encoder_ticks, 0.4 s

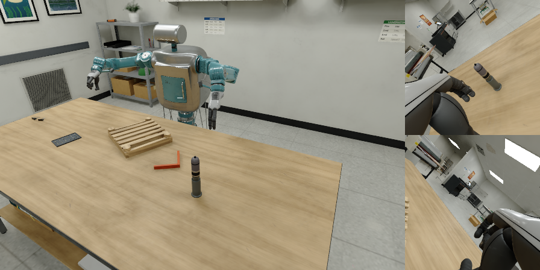R joints 61 75 -38 116 68 -46 21, 572 -319 264, 40 15 -90, 85 31 43, 28, tips 16 17 106, 16 76 108, 7 44 74. L joints 103 56 -71 54 68 -71 17, 651 539 256, 0 0 -100, -94 -34 0, 84, tips 15 3 124, 24 -96 126, 7 -96 126. Torso joints 226. Base. Camera 1588 960 761, -78 -40 -49, -44 90 -2
2746,2906,1620,3368,2819,1521,2290,28,16,17,106,16,76,108,7,44,74,3217,2685,1239,2668,2823,1237,2241,84,15,3,124,24,-96,126,7,-96,126,226,0,0,2048

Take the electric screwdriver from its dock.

2748,2904,1619,3367,2818,1518,2290,27,16,17,106,16,76,108,7,44,73,3216,2685,1239,2667,2824,1238,2241,84,15,3,124,24,-97,126,7,-97,126,226,6,124,1946
